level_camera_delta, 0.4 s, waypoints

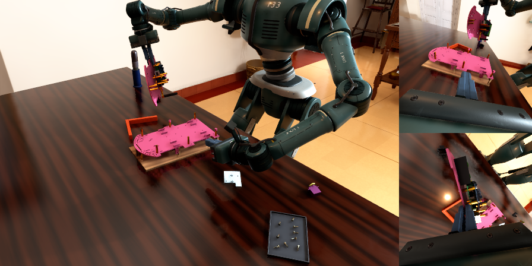R -201 410 1254, 22 96 -15, 98 -22 3, 3. L 33 533 834, -60 26 76, 78 0 62, 0. Base. Camera 634, 0 51 86, 100 0 0

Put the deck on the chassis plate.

R521499493503513486497 L500500500 B500500500
